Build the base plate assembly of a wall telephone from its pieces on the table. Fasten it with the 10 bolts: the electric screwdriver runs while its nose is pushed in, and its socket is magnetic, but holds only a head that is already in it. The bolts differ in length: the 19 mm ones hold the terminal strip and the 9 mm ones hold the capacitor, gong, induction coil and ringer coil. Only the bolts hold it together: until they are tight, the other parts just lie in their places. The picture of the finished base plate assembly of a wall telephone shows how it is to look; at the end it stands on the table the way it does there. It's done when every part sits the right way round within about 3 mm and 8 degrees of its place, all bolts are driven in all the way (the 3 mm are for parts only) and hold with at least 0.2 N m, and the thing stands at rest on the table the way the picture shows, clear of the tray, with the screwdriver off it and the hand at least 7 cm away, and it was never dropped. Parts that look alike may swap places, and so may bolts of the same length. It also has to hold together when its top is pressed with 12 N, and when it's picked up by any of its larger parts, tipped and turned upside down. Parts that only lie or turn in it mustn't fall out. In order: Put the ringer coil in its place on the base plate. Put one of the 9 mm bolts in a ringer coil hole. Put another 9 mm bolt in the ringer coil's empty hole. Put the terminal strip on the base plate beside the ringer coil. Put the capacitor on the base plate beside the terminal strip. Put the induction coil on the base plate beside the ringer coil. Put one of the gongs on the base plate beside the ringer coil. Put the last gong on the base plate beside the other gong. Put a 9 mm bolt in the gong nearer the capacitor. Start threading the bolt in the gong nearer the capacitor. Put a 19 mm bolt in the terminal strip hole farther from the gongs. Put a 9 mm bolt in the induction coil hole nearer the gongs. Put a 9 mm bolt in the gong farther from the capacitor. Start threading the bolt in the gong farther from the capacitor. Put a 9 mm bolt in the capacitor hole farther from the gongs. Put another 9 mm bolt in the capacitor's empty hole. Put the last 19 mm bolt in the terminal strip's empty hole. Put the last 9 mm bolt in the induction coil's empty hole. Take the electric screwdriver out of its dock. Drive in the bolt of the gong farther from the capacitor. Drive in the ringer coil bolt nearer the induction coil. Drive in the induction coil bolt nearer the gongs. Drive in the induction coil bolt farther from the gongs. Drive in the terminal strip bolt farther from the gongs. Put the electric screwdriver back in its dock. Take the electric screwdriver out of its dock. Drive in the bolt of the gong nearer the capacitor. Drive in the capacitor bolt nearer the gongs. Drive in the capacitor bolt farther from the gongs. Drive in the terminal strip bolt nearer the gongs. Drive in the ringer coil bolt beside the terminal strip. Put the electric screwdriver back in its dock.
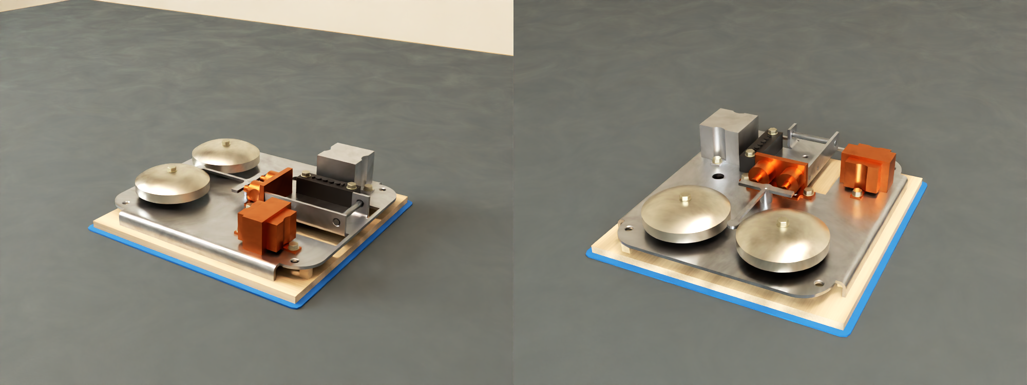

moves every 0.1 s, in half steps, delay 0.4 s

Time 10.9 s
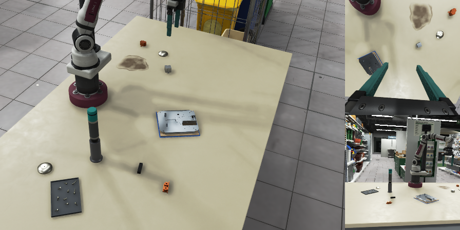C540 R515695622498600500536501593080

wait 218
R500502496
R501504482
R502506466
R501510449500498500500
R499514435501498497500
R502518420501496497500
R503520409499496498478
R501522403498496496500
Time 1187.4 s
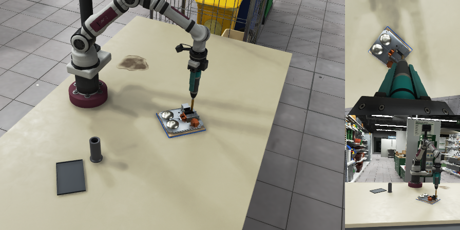C540 R539730567500600503553497585033

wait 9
R500502500
hold
R500502500506500499500
hold
R500502500
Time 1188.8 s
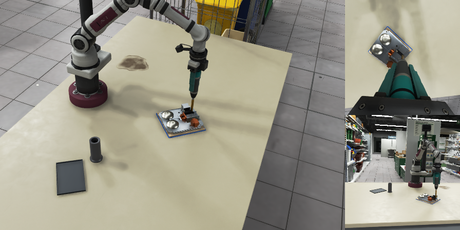C540 R539730567500600504553497585033

hold
hold
hold
hold
hold
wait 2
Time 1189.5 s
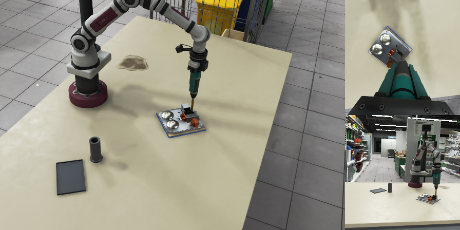C540 R539730567500600504553496585033

hold
hold
hold
hold
hold
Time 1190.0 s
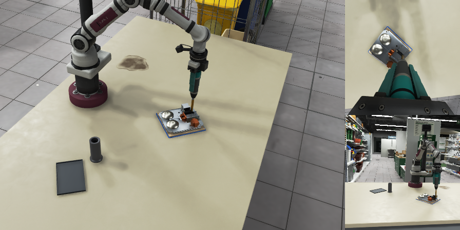C540 R539730567500600504553497585033

hold
hold
hold
hold
hold
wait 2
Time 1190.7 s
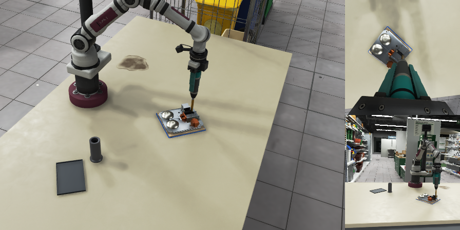C540 R539730567500600504553497585033

hold
hold
hold
hold
hold
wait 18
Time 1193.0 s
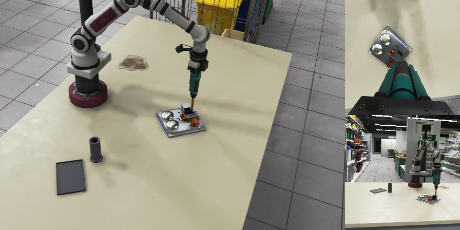C540 R539730567500600504553497585033

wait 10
R500502500505500498500
hold
R500500500507500497500
hold
hold
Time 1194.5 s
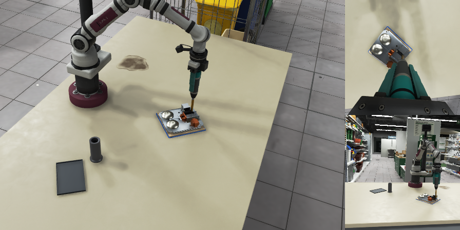C540 R539730567500600504553496585033

R501502502
hold
hold
hold
hold
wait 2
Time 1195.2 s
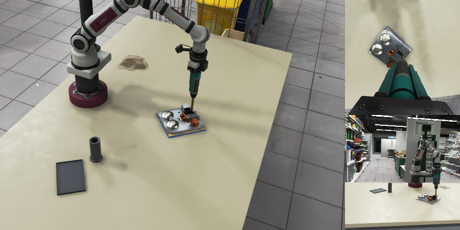C540 R539730566500600505553496585033

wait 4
R498504501
R498506501507500497500
R500506500509500496500
R500508500
R500508500509502496500
R499506498
hold
R499506498
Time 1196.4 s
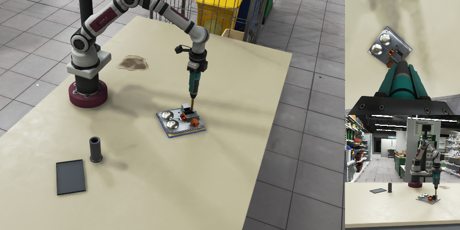C540 R539730566500600506553495585033

hold
hold
hold
hold
hold
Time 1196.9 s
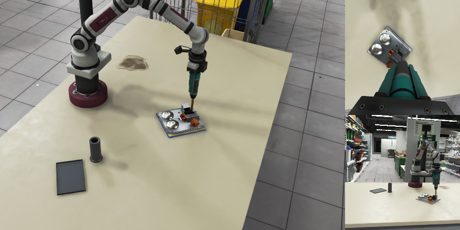C540 R538731566501600506552495585033

R499506498
hold
hold
hold
hold
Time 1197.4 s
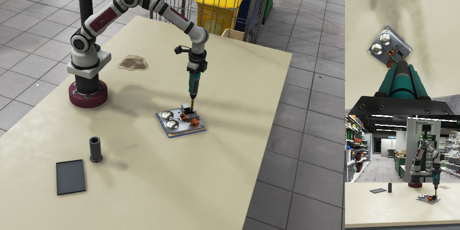C540 R538731566501600505553495585033

R500508500
hold
R500508500
R499510498512500497500
R498510501
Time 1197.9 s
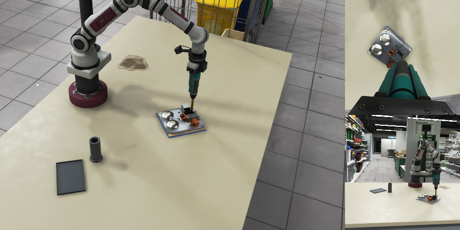C540 R538731566501600505553495584033

R498512501
hold
hold
hold
hold
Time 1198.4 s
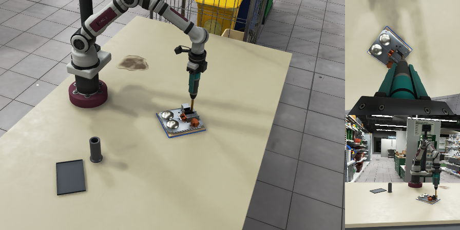C540 R538731566501600505554495584033

hold
hold
hold
hold
hold
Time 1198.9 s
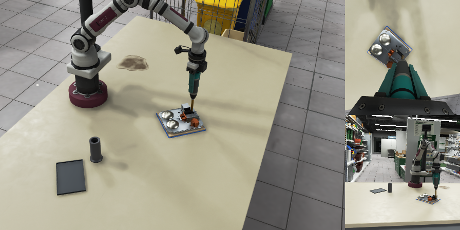C540 R538731566501600505554495584033

hold
hold
hold
R498514501512500497500
R500514500514498496500
